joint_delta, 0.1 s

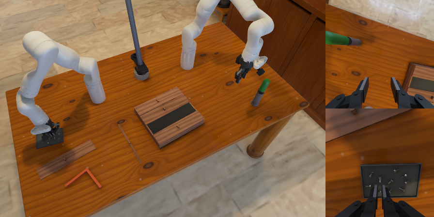R joints -35 36 36 122 -33 34 83, 219 -642 810, -6 1 -100, -19 -98 0, 8. L joints -16 20 -13 88 4 71 -15, 498 380 1034, 0 -1 -100, 31 -95 1, 48. Camera 1078 -391 1966, -51 27 -82, 45 89 1

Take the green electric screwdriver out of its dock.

R500500500500500500500501 L464529523454498514526505
